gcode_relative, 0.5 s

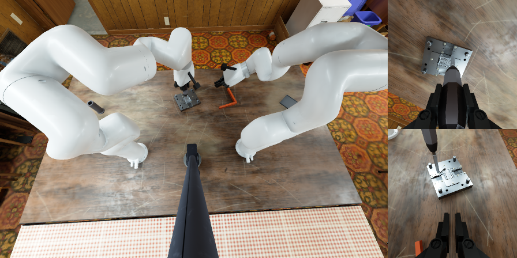R 431 -182 150, 0 77 -64, 100 0 0, 8. L 380 23 207, 4 2 -100, -64 77 -1, 29. Camera -104 -3 782, 36 -2 -93, -5 -100 0

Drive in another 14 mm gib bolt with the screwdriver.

T1 G91 G1 X0.0 Y0.0 Z0.0 A0.0 B0.0 C0.0 S9.0
T2 G91 G1 X1.9 Y0.2 Z-2.6 A0.0 B0.0 C0.0 S0.2
